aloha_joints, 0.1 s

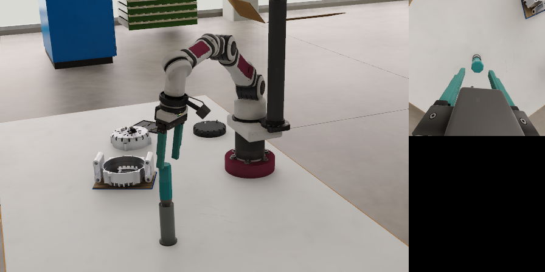R joints -46 48 45 -43 107 64, 388 347 1002, 10 -12 -99, -79 -62 0, 56. Camera 748 1583 1561, -32 -87 -36, -93 36 -2
[-0.802, 0.843, 0.782, -0.751, 1.864, 1.118, 0.70]

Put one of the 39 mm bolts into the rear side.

[-0.797, 0.836, 0.794, -0.743, 1.855, 1.120, 0.70]
